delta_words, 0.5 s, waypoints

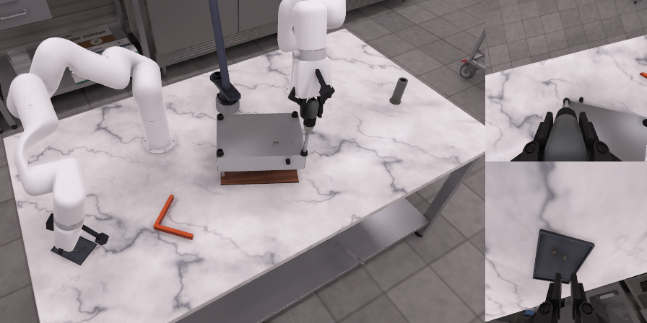R -512 991 556, -34 94 4, -12 -1 -99, 13. L 198 711 827, 9 94 -33, -97 0 -26, 36. Camera 1049, 0 75 66, 100 0 0

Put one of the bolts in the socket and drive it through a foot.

R right 0 L right 1 down 8 away 2 tipaway 1 close 10
